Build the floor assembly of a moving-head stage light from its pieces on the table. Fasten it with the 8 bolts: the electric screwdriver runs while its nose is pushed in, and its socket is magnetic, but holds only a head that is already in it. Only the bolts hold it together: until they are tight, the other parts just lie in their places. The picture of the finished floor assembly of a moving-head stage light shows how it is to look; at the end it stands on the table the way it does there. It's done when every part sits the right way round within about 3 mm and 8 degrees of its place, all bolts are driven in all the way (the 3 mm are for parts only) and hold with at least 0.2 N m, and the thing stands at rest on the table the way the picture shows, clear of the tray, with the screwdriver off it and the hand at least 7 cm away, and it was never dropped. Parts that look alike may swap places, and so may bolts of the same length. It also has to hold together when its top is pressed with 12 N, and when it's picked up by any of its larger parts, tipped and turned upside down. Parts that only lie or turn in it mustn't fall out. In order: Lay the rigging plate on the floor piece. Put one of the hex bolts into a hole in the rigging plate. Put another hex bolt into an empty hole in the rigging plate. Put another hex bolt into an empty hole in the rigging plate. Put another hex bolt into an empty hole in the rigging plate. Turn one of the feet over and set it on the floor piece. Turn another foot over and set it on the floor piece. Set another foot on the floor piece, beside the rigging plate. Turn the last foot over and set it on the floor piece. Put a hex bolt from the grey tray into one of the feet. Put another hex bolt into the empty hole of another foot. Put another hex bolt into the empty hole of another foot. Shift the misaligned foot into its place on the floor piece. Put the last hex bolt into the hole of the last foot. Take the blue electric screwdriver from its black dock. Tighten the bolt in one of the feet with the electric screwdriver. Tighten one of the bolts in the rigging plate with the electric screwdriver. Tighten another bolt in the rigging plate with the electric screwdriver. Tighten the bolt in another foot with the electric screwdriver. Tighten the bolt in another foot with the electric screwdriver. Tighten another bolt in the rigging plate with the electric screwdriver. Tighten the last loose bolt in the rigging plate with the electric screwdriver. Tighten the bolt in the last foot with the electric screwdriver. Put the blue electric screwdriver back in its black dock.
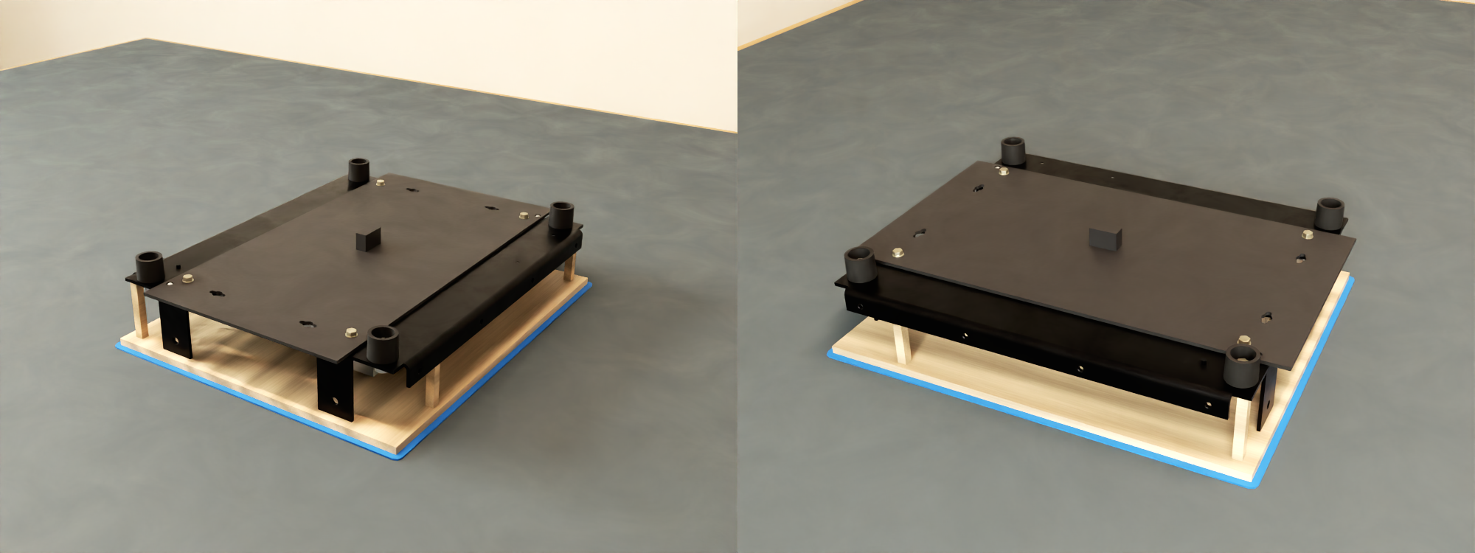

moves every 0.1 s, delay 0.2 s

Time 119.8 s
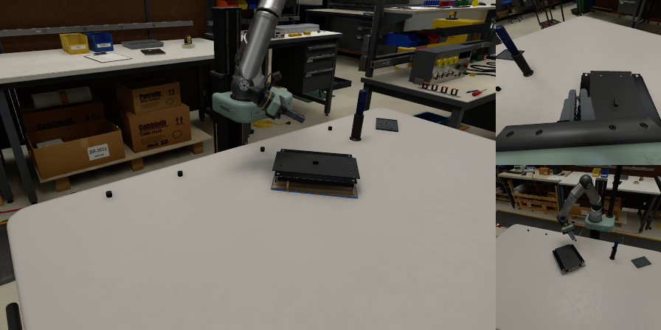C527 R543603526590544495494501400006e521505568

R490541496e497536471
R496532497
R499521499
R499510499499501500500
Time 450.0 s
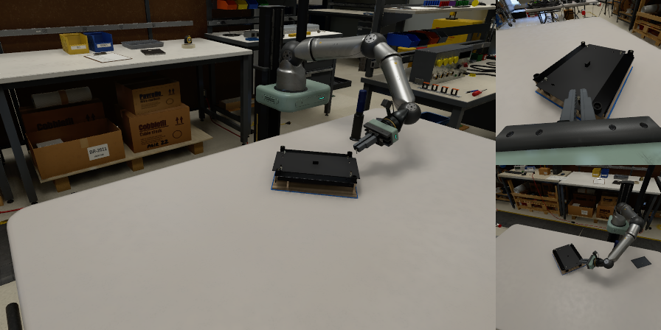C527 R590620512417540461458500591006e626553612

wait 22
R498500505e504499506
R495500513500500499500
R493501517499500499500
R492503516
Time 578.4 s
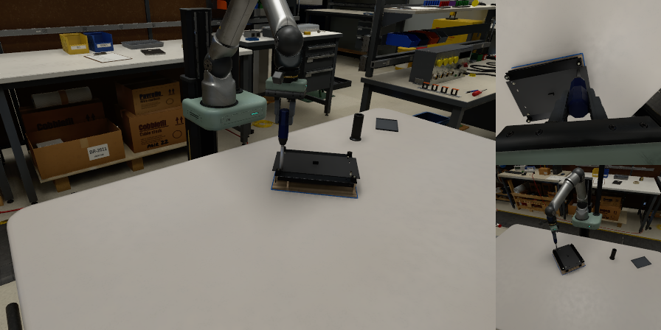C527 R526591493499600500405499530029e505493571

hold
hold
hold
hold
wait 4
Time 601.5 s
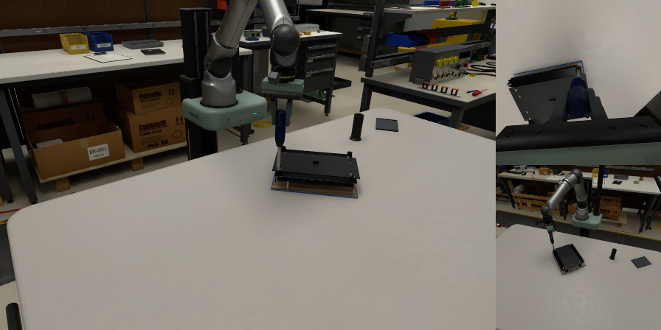C527 R523590487500600500405500530029e503494567

hold
hold
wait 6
R500502500
R500495501
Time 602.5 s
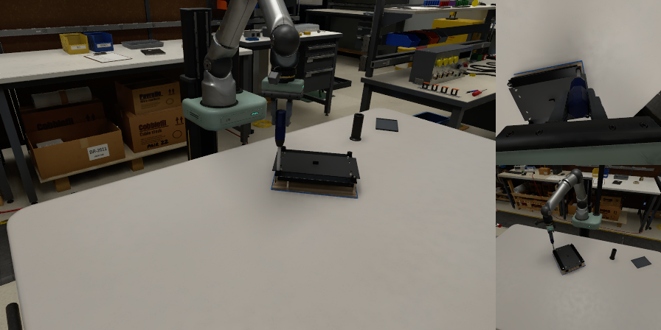C527 R523590487500600500405500530029e503494567

R504488500
R515485498500498500500
R528485495500496500500
R541491493500495500500
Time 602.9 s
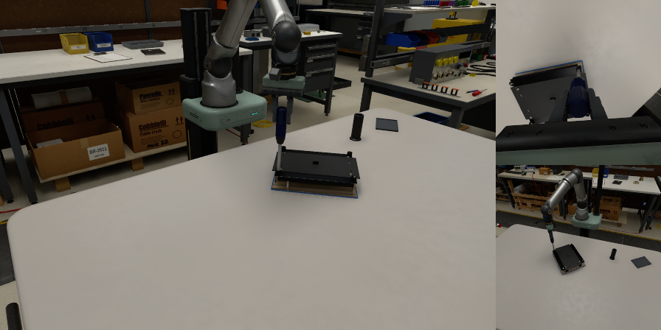C527 R526586487499600500404499529029e504494568

R549495492500494500500
R553497492500493500500
R553497493499493500500
R552498493499493499500
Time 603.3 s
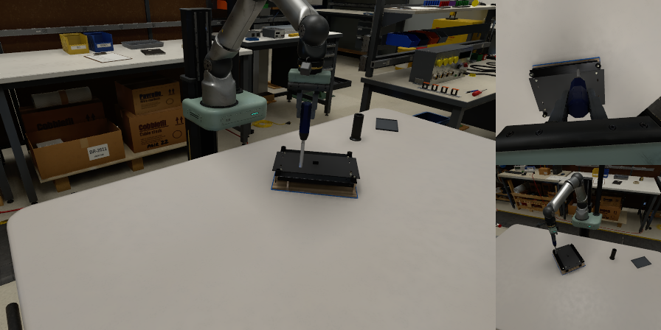C527 R543583484499600500402499522029e509499565

R551500494500493499500e525529487
R549501493500494500500
R546501494500494500500
R535500495500495499500
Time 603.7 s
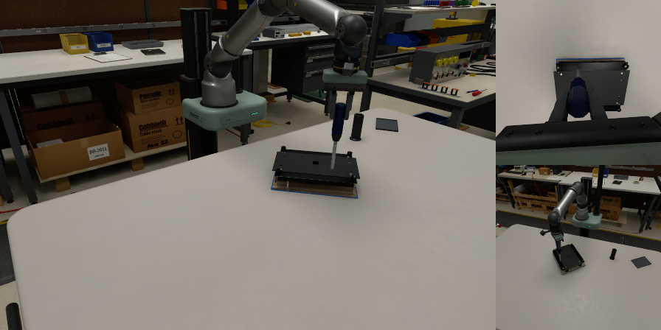C527 R566583480499600500401499511029e520510559

R524500496499497499500
R512499498
R503499500500499500500
hold
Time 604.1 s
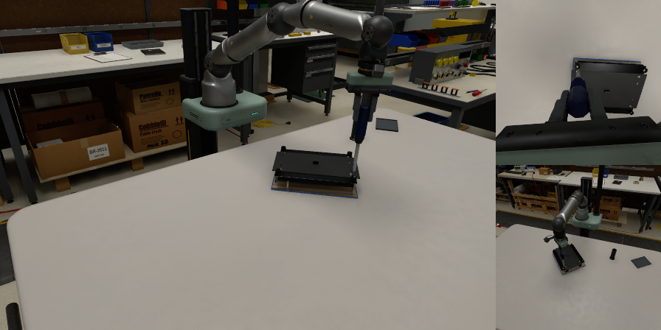C527 R580583478499600499400499505029e527524553

R500499500
hold
hold
hold
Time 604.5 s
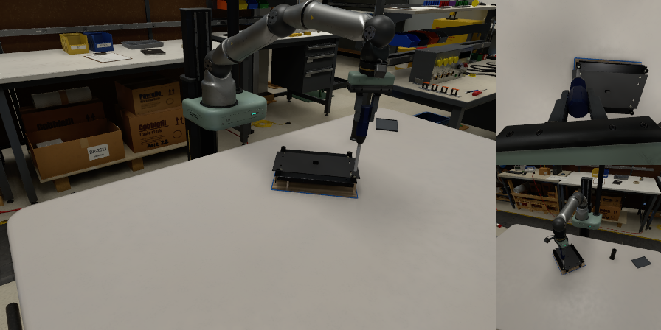C527 R580583478499600500400499504029e528525552

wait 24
R499500499
R499503497
R499506495
R499507495
R499506496
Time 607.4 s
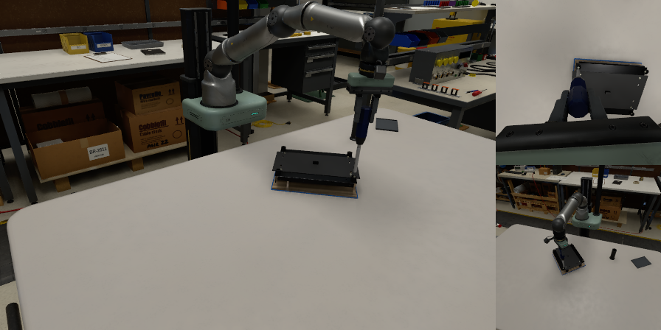C527 R580585477499600500400499504029e528527551

R500503498
hold
R500499500
hold
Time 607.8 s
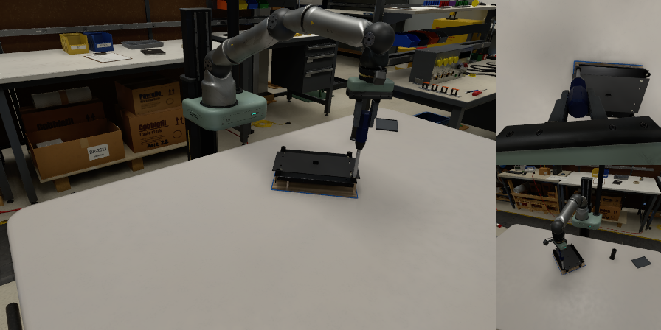C527 R580587476499600500400499504029e528528550

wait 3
R500500501
hold
R500501501
hold
R500501501
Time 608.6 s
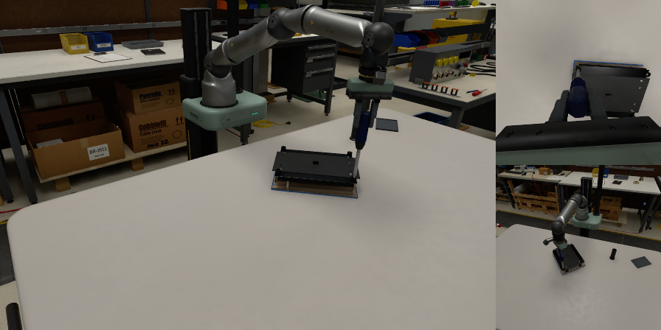C527 R580587476499600499400499504029e528527551

hold
hold
hold
hold
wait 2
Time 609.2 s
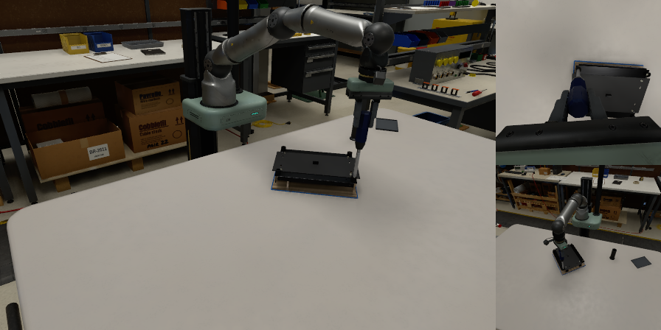C527 R580587476499600499400499504029e528527551

R499501500
hold
R498501500
hold
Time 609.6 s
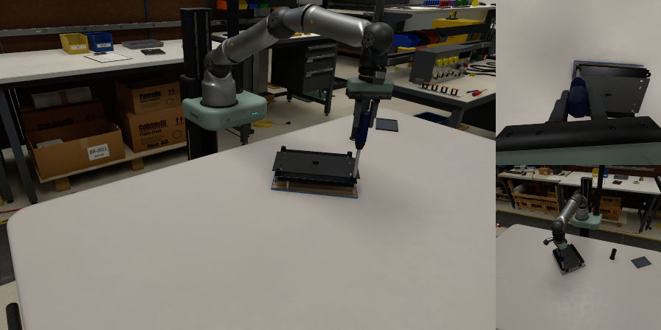C527 R579587476499600499400499504029e528527551

hold
R499499500
hold
hold
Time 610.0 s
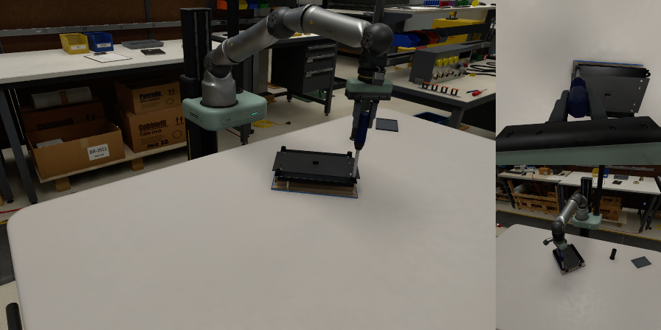C527 R579588476499600500400499504029e527527551

hold
hold
hold
hold
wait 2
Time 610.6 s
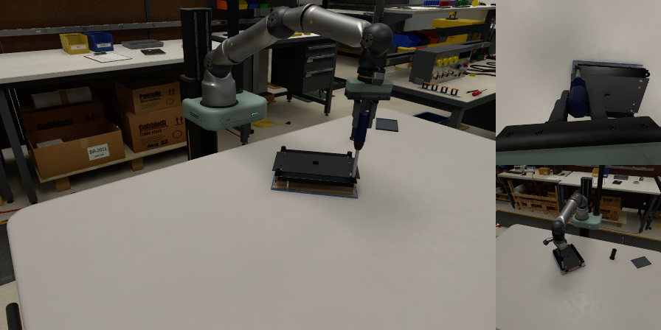C527 R579588476499600500400499504029e527527551

R500501500
R500503500
R500504500
R500505500
hold
R500503500
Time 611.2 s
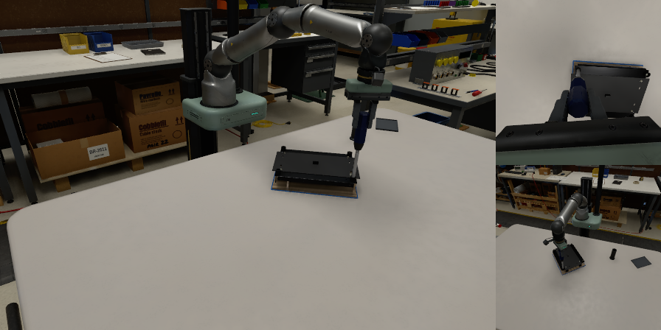C527 R579588476499600499400499504029e527526551

R500502499
R500501499
R500500500
R501500500
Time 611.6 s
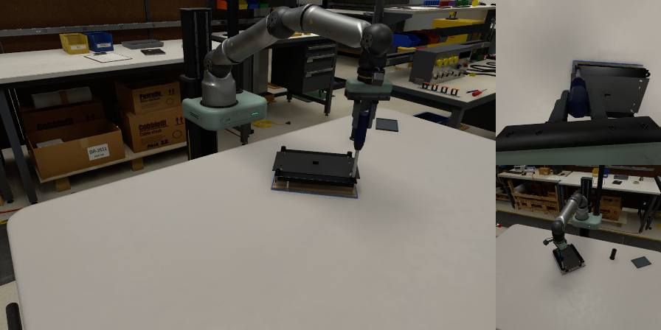C527 R579588476499600500400499504029e527527551

hold
R502500500
R502501500
hold
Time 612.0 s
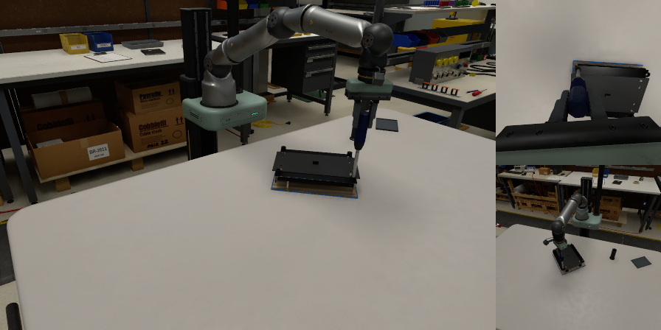C527 R579588476499600500400499504029e528527551

R500502500
hold
hold
hold
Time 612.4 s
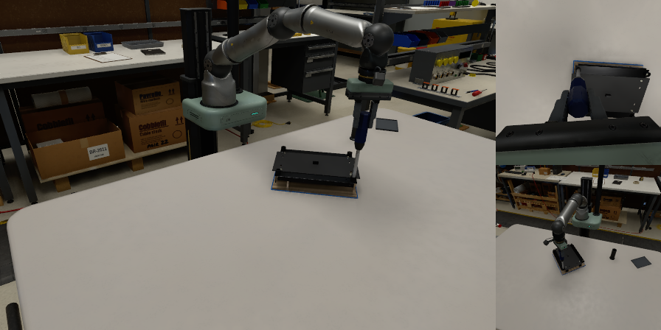C527 R579588476499600499400499504029e528527551

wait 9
R500501500
R500499500
R500495500
R500491500
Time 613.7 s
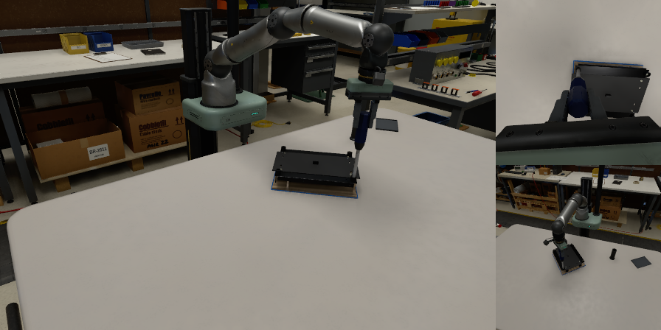C527 R579588476499600499400499504029e528527551

R500490502
R499492505
R499495505
hold
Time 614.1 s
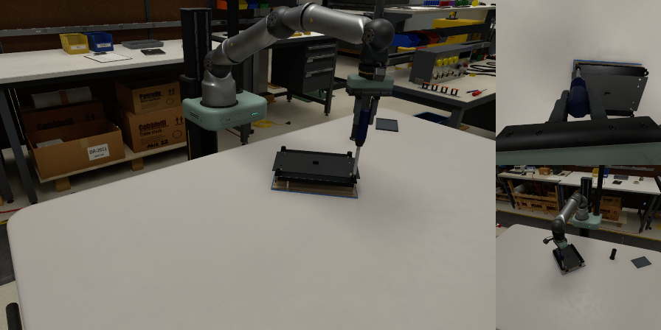C527 R579584477499600500400499504029e527525552

R500499500
hold
hold
hold
hold
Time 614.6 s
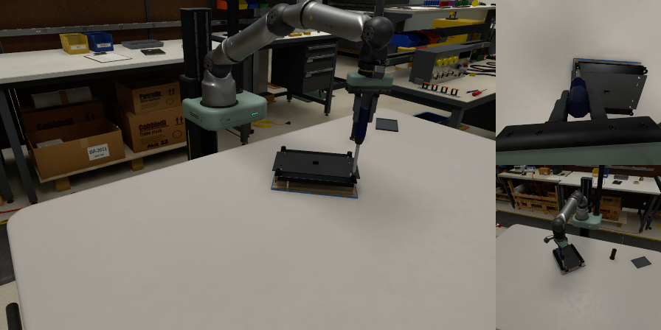C527 R579584478499600500400499504029e527525552

hold
hold
hold
hold
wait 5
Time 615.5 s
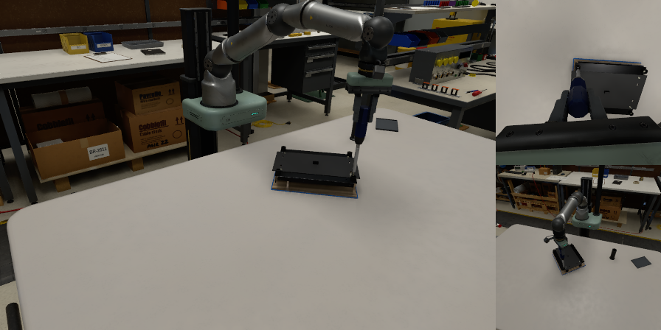C527 R579584478499600500400499504029e527525552

hold
hold
hold
hold
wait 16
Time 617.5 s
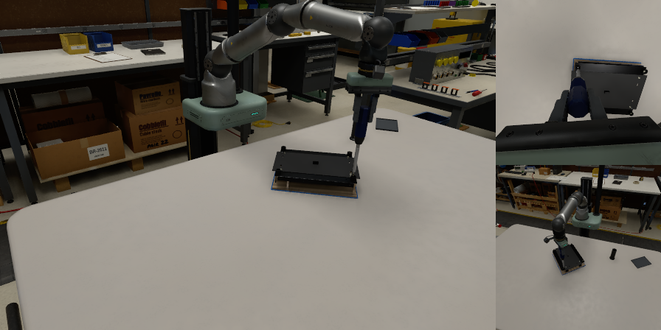C527 R579584478499600500400499504029e527525552

hold
hold
hold
hold
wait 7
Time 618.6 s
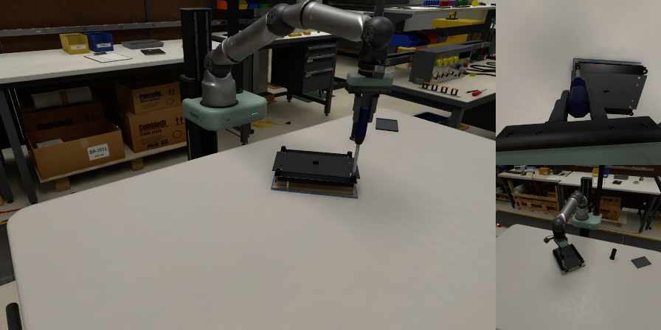C527 R579584478499600500400499504029e527525552

hold
hold
hold
hold
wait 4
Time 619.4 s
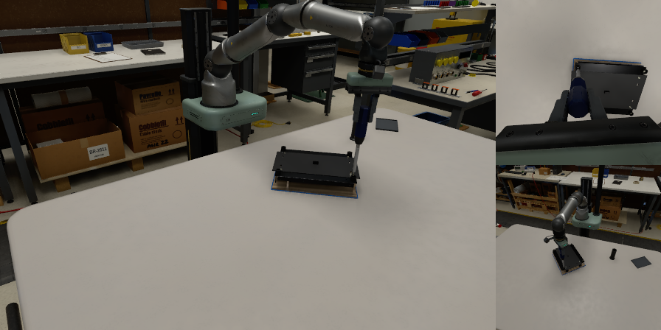C527 R579584478499600500400499504029e527525552

hold
hold
hold
hold
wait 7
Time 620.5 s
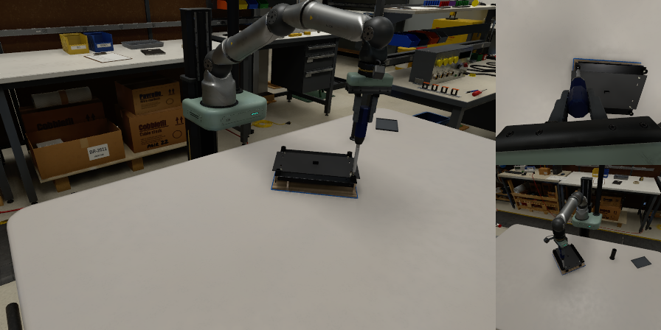C527 R579584478499600500400499504029e527525552

hold
hold
hold
hold
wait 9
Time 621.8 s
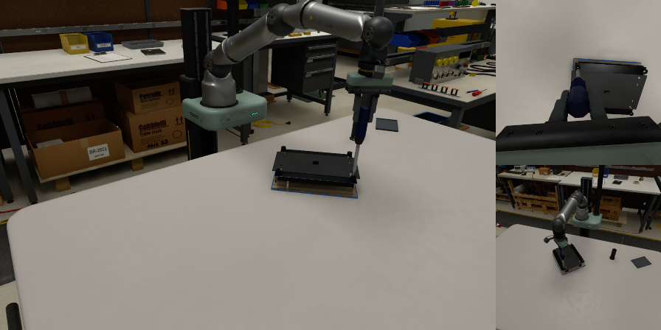C527 R579584478499600500400499504029e527525552

hold
hold
hold
hold
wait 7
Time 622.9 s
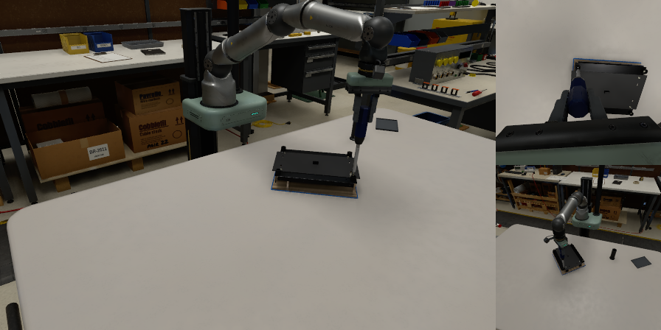C527 R579584478499600500400499504029e527525552

hold
R500500500
R500503498
R500505496
hold
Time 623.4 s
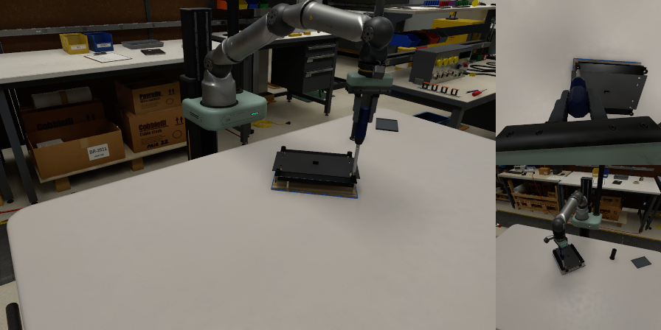C527 R579584478499600500400499504029e527525552

hold
hold
hold
hold
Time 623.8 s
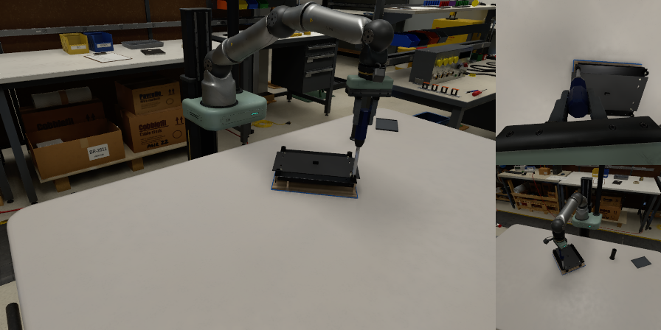C527 R579585477499600500400499504029e527526551

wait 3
R500500500
hold
R499501500
hold
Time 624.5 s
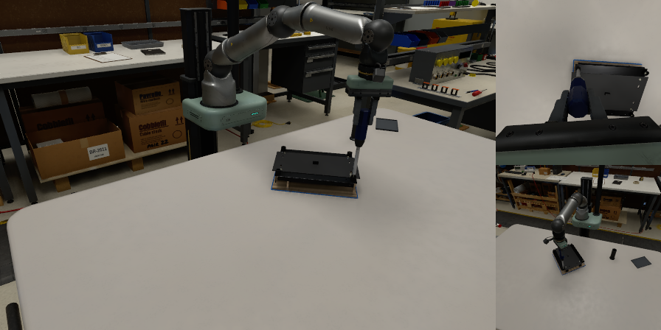C527 R579586477499600500400499504029e527526551

R500499500
R501499500
hold
R500501500
